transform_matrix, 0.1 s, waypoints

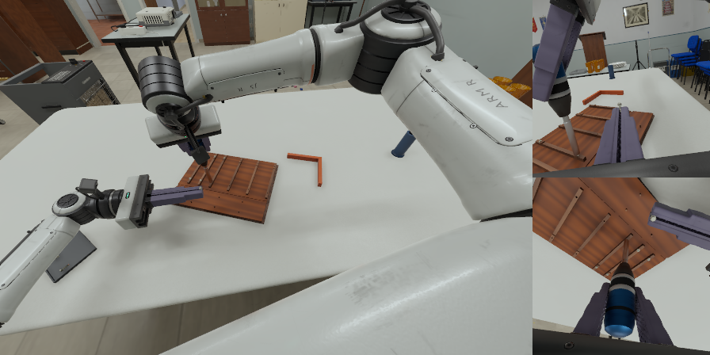R 564 22 163, 53 2 -84, -4 100 0, 37. L 460 51 104, -8 -99 -13, -100 8 0, 2. Base. Head -20 50. Camera 142 -26 491, 60 -22 -77, -34 -94 0
right matrix: -0.844 -0.043 0.534 0.564 -0.038 0.999 0.019 0.022 -0.535 -0.004 -0.845 0.163; gripper: 0.037
left matrix: -0.009 -0.997 -0.082 0.460 -0.126 0.082 -0.989 0.051 0.992 0.001 -0.127 0.104; gripper: 0.002
base: 0.000 0.000 0.000
head: -0.348 0.874

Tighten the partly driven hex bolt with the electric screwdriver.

right matrix: -0.844 -0.043 0.535 0.564 -0.039 0.999 0.019 0.022 -0.535 -0.005 -0.845 0.163; gripper: 0.027
left matrix: -0.012 -0.996 -0.084 0.460 -0.129 0.085 -0.988 0.051 0.992 -0.001 -0.129 0.104; gripper: 0.000
head: -0.345 0.876
